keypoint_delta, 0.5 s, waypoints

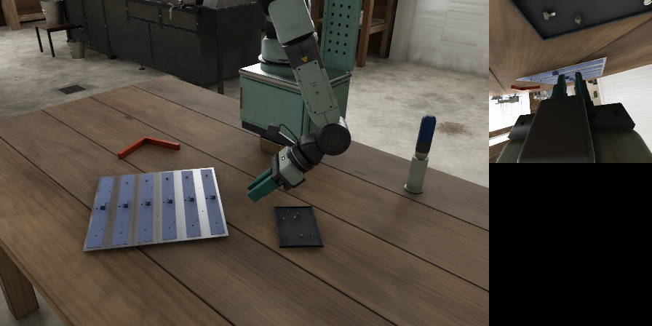R 24 544 848, -74 67 3, -4 0 -100, 20. Camera 609, 0 48 88, 100 0 0

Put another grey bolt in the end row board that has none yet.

R577541477476471494479470494
